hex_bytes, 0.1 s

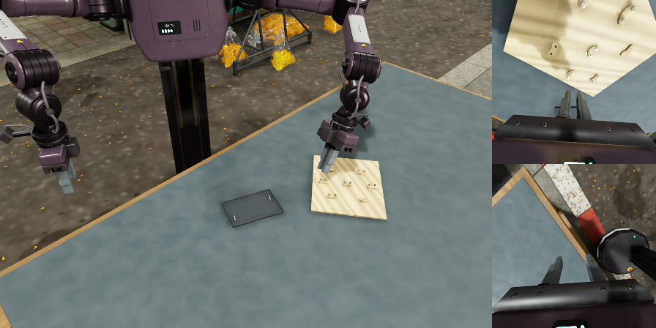R -425 616 687, 0 100 0, -23 0 97, 44. L 215 698 833, -31 91 -27, 43 -13 -90, 10. Base. Camera 772, 0 64 77, 100 1 0

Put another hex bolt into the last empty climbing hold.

80080080080080080099A76880C84478981E932E89800800800
